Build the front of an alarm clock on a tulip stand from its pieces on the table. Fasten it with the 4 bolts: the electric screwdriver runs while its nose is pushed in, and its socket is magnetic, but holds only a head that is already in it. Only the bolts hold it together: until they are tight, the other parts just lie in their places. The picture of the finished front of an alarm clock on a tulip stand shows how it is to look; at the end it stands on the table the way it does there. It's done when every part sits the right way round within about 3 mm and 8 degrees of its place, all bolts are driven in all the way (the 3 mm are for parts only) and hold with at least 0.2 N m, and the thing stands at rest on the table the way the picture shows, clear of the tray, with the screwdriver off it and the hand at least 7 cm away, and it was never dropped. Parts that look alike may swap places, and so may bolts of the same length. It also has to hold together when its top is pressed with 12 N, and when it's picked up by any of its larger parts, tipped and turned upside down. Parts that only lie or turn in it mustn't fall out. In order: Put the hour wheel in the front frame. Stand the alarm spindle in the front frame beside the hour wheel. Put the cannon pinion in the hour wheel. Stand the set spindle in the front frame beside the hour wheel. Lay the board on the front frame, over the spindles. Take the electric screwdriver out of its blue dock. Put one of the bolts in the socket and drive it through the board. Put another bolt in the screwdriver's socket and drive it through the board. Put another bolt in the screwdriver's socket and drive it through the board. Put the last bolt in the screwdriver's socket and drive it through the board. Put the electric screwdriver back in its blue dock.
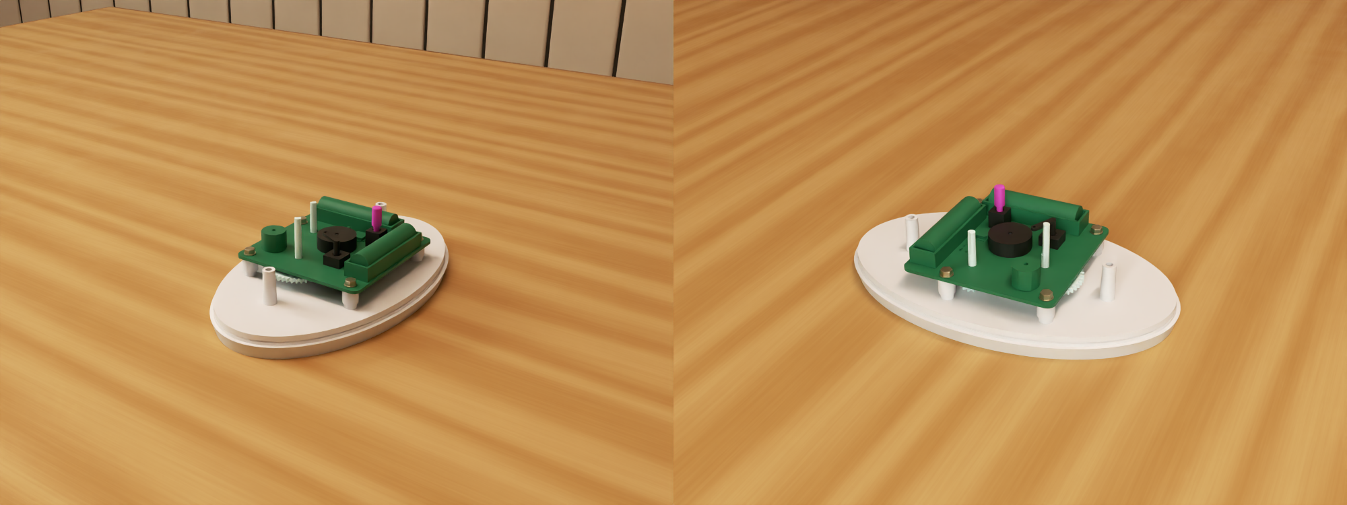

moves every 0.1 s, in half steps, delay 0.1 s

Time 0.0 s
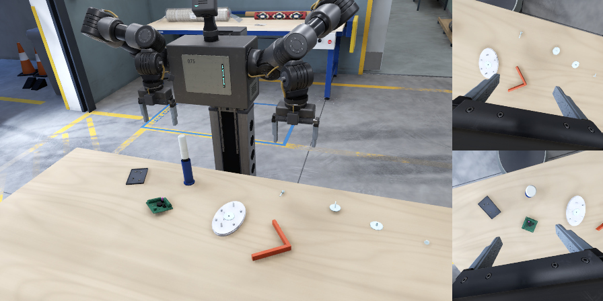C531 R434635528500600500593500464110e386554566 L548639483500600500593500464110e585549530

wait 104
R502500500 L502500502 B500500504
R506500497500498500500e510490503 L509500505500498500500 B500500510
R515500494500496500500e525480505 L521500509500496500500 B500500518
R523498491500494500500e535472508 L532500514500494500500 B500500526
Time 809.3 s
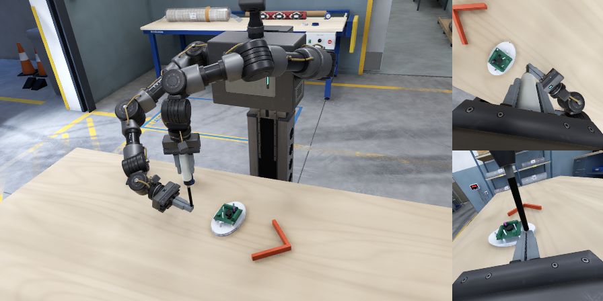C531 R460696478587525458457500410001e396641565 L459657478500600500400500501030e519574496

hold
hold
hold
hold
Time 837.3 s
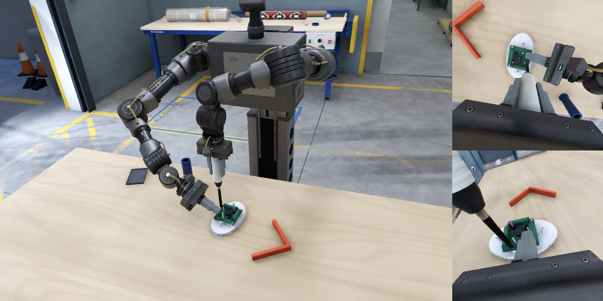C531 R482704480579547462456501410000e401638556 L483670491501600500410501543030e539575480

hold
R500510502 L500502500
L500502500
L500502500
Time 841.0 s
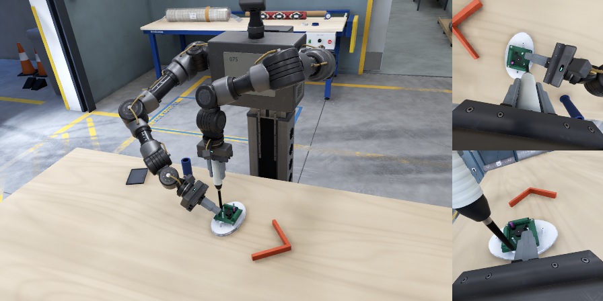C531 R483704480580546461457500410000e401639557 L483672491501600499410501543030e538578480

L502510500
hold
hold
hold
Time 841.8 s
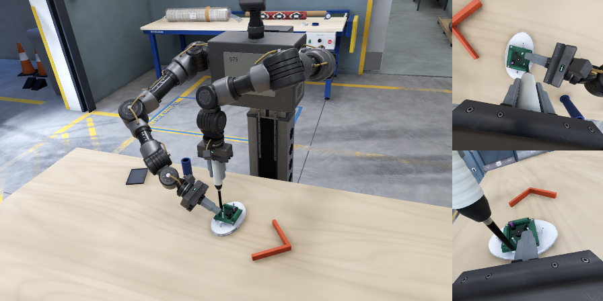C531 R483704480580546461457500410000e401639557 L483673491500600499410500543030e538578480

hold
hold
hold
hold
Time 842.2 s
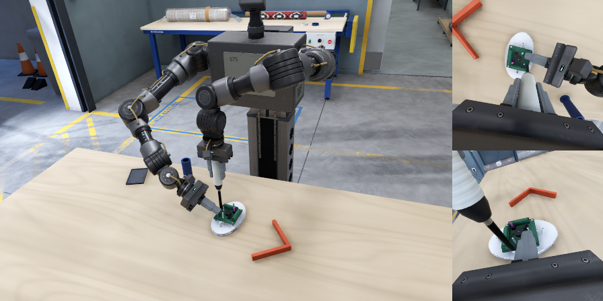C531 R483704480580546461457500410000e401639557 L483673491500600499410501543030e538578480

L502510500
hold
hold
L500510500
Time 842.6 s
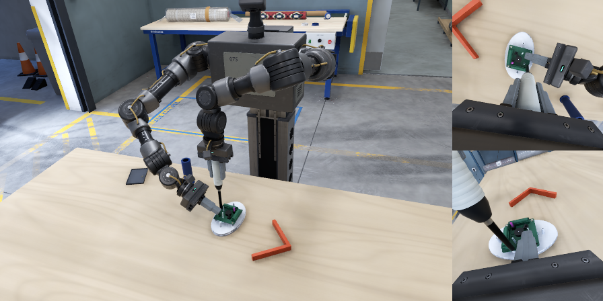C531 R483704480580546461457500410000e401639557 L483673491500600500410500543030e538578480

hold
hold
hold
hold
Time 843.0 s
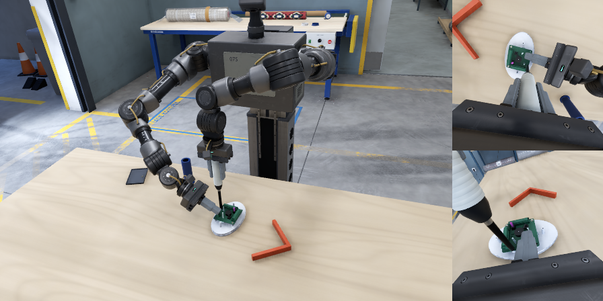C531 R483704480580546461457500410000e401639557 L483673491500600499410501543030e538578480

hold
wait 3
Le517620466
hold
hold
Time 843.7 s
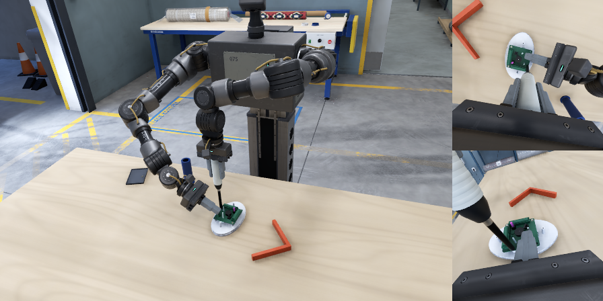C531 R483704481580546461456500410000e402638557 L483673491501600498410502543030e539591477

hold
hold
hold
hold
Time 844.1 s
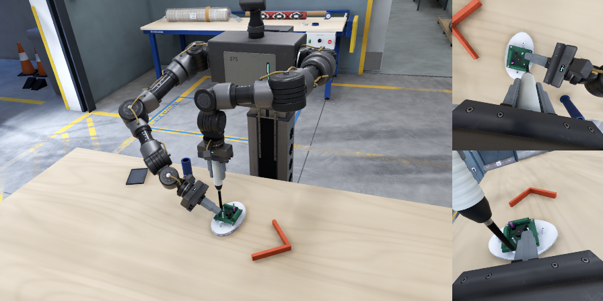C531 R483704481580546461457500410000e402638557 L483673491500600499410501543030e540592476

hold
hold
hold
hold
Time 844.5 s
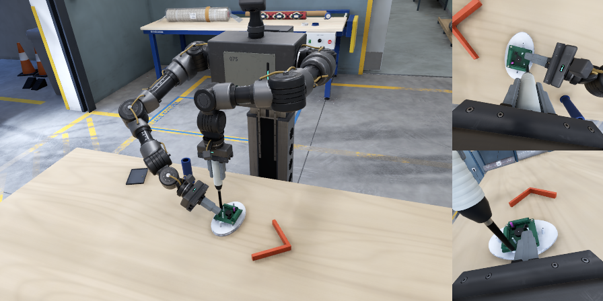C531 R483704480580546461457500410000e402638557 L483673491500600499410501543030e540592476

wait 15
L500500500e502492500
L500484500e503470503
L500468500e504450507
L500458500e504440509
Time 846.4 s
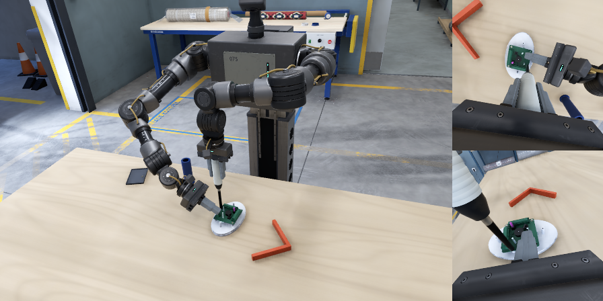C531 R483704480580546462457500410000e401639557 L483671491500600500410500543030e540587477

L500458500e504444509
L502472500
R498500502 L502486500e501476506
R495486505505500503500 Le501478506
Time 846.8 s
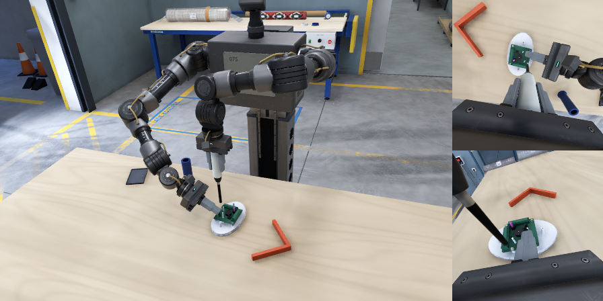C531 R483704480580546462457500410000e401638557 L483664491500600500410500543030e541579478

R483474514513504503500 L500498498
R471468529521510502500
R453480547533520503500
R437494560546528505500
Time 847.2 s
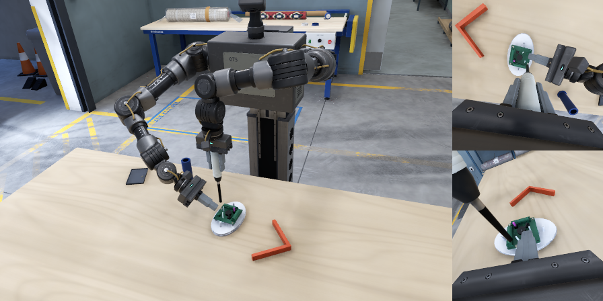C531 R478699485577552463452509413000e395632561 L483664491501600500410500543030e540577479

R425506569554532505500
R420510574555536507500
R419510579555540509500e457458550
R419510579553542509500
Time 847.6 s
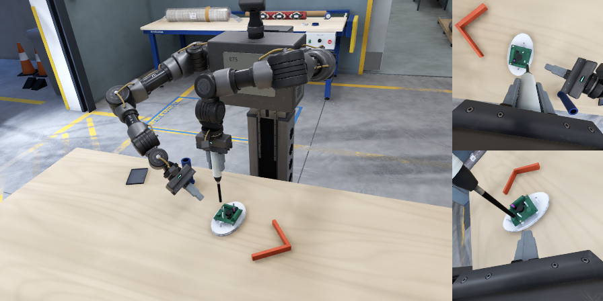C531 R463700499566568468432535436000e385624571 L483664491501600500410500543030e540577479

R419510579551544510500
R419510579547546510500
R416510577546550513500
R418510577544552513500e479466543
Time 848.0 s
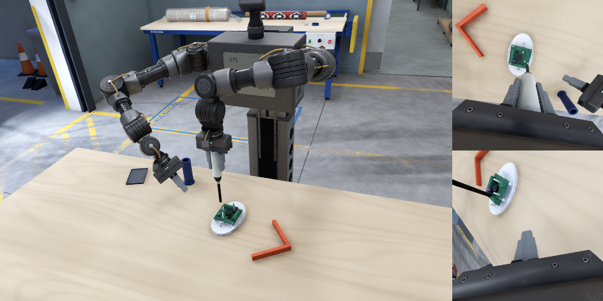C531 R446702515551582475414546476000e379618582 L483664491501600500410500543030e541577479

R418508577542552514500
R416508577538552514500
R414506577536556517500
R417506579533556520500
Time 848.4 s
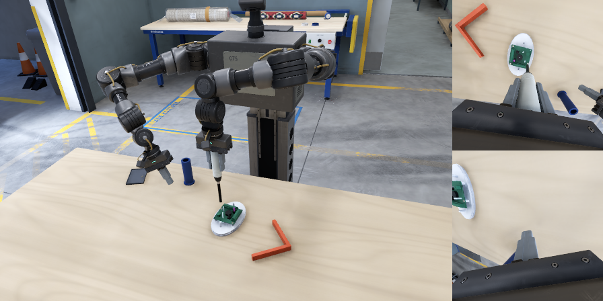C531 R428704531534592483410538522000e375612592 L483664491501600500410500543030e540577479

R417506579531558520500
R417506579527558521500e490480539
R418506577523558522500
R421506572521556522500
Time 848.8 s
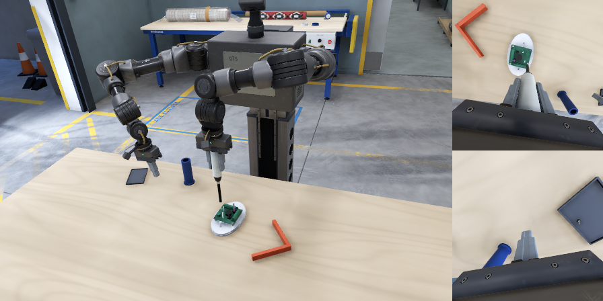C531 R411705547516598492424517563000e372609601 L483664491501600500410500543030e541577479

R433508561516546519500
R451514547512536516500
R471514529506522511500
R486512513503510505500
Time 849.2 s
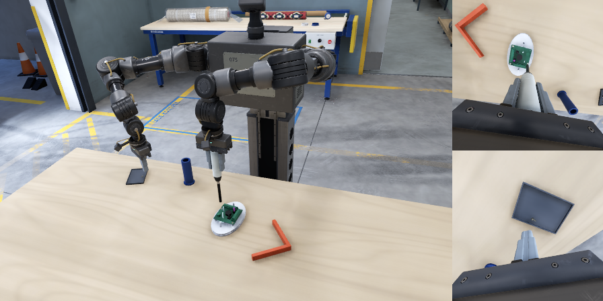C531 R399707558502600499446502584000e372609606 L483664491501600500410500543030e541577479

hold
R500502500
Le500492502
hold
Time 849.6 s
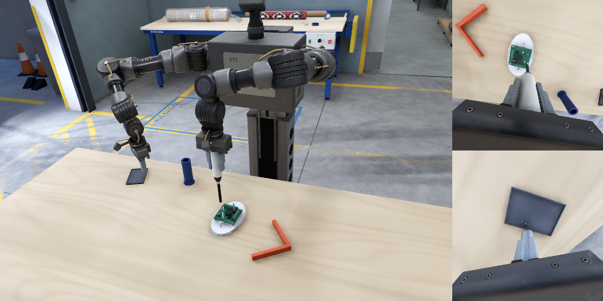C531 R397708559501600500448501586000e372609606 L483664491501600500410500543030e540577479

L496496499500498500500e495484507
L489492494500494500500
L470484486498486500500e479480519
L452476475500476502500e465474530
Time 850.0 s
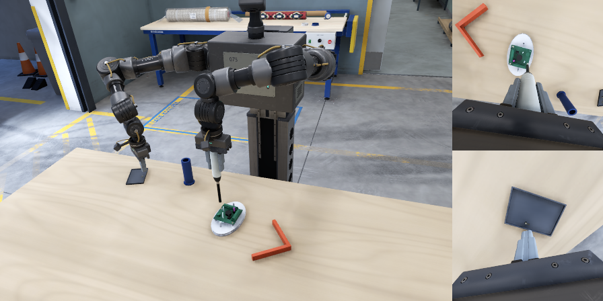C531 R398708559501600500448501586000e372609606 L482663490501600500408500540030e538574481

L436470467500466500500
L427466462498462500500e441488547
L429468464498462500500
L438470466498468502500
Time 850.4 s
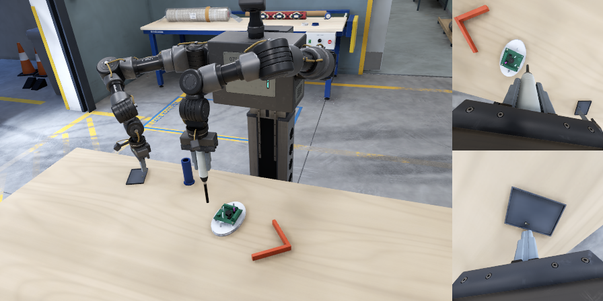C531 R397708559501600500448500586000e372609606 L468658483501600500402501517030e526571490

L454476475500476502500
L472486485500486502500
L486494493498492500500
hold
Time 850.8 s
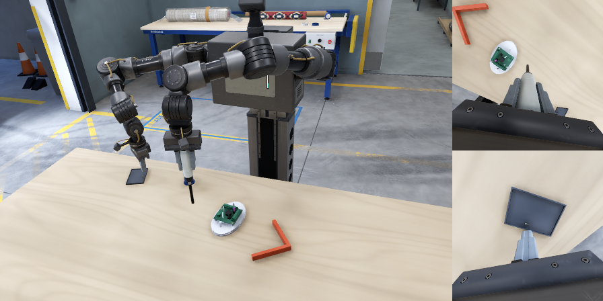C531 R397708559501600500448501586000e372609606 L460654479499600501400499502030e519573496

hold
hold
hold
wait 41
R500506500
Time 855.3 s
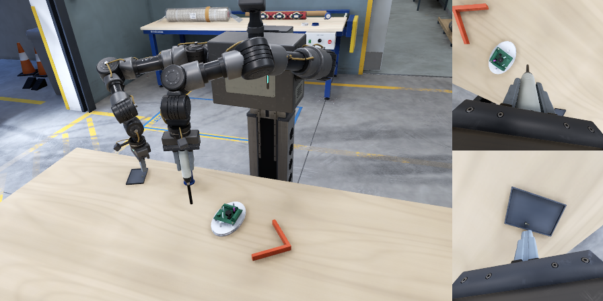C531 R397708559501600500448501586000e372609606 L459654478500600500400500501030e519573496

R500516502
R500522502502500502500
R502522502
R502516500
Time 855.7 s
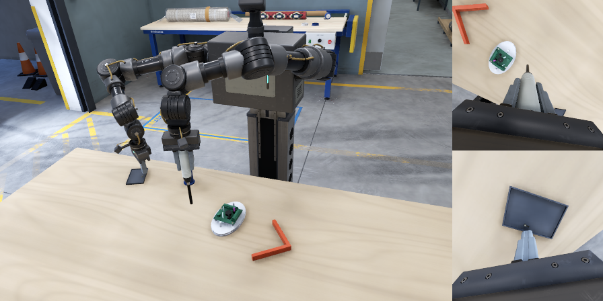C531 R397712559500600501448499586000e372611605 L459654478500600500400500501030e519573496

R500510500
R498506498
R493504497
R491502496
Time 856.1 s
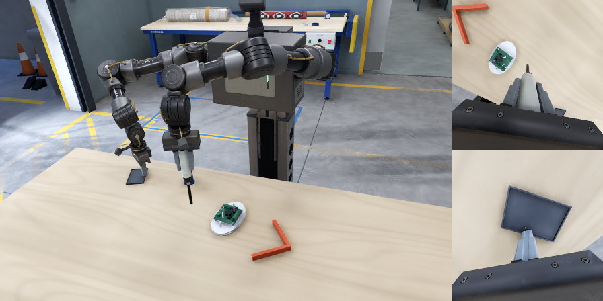C531 R397714559500600501448499586000e372612604 L459654478500600500400500501030e519573496

R491498494
R490498492
R488498492
R491498496
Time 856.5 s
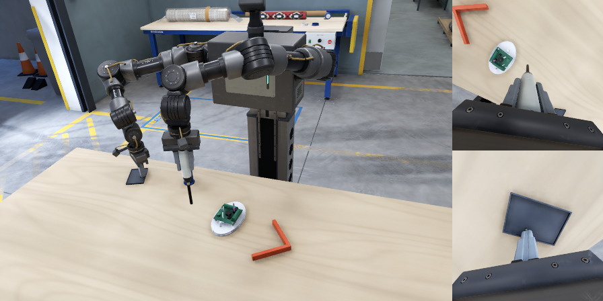C531 R395714558500600501448499586000e372612604 L459654478500600500400500501030e519573496

R495496497
R500490500
R502482502
R505474505
